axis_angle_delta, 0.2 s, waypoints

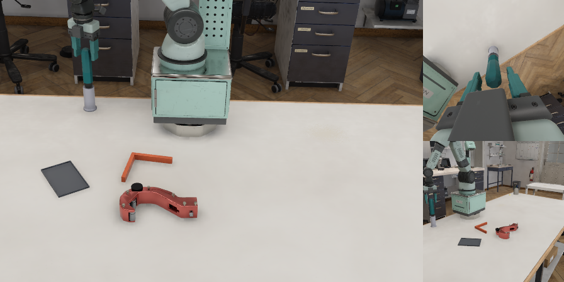R -79 -358 215, 0 0 -100, -42 -91 0, 58. Camera 1730 -39 1091, -83 6 -56, 4 100 5

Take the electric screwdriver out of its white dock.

position: 0.0 0.1 -2.6; rotation: 0.01 0.99 0.13 0.6
